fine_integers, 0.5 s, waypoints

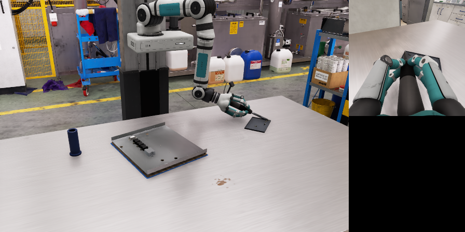R 520 346 54, 55 77 -32, 37 -57 -74, 21, tips 0 -20 146, 18 -8 146, 13 13 146, -8 16 145, -19 -3 145. Base. Camera 1704 -528 650, -85 35 -40, 38 93 0
52026,34619,5429,-19940,-634,-8652,2114,0,-1974,14608,1776,-791,14607,1266,1275,14615,-797,1614,14518,-1857,-258,14533,0,0,0

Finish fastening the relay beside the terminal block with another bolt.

52325,34961,5380,-19958,-3551,-10148,2431,300,1216,12312,-2517,911,10307,-1555,-2102,10719,1218,-1784,11215,2350,392,10918,0,-15,1
